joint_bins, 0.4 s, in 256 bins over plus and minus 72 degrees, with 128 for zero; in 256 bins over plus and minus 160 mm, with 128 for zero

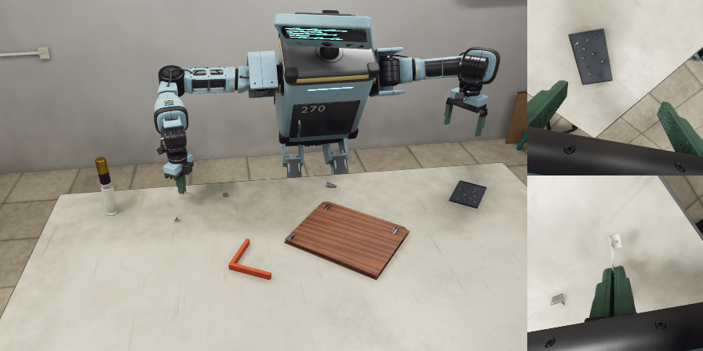R joints 64 96 -49 103 91 -74 130, 380 -569 52, 0 0 -100, -86 52 0, 2. L joints 147 74 -96 111 -76 104 -21, 432 400 252, 0 0 -100, -87 -50 0, 110. Torso joints 354. Base. Camera 1870 -394 995, -85 7 -52, 10 99 -3

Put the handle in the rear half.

133 113 139 145 118 109 115 0 128 128 128 128 128 128 128 255 128 128 128 128
